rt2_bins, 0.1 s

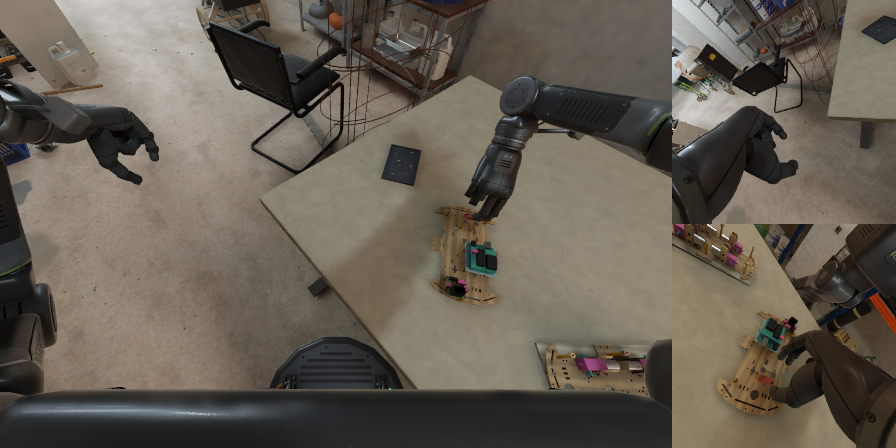R 445 -333 97, 1 1 -100, -94 34 -1, 42, tips 15 18 125, 24 75 126, 6 75 126, -10 40 66, -21 39 59. L 413 330 257, 0 0 -100, -99 17 0, 23, tips 15 -21 124, 16 -74 126, 6 -44 74, -10 -40 66, -21 -39 60. Base. Head 0 55. Camera 92 1 587, 53 0 -85, 0 -100 0

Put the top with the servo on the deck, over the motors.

0 122 128 128 129 128 104 133 128 127 128 128 128 128 128 128 128 128 128 128 128 128 128 128 128 128 128 128 128 193 128 128 128 128 128 128 128 128 128 128 128 128 128 128 128 128 128 128 128 128
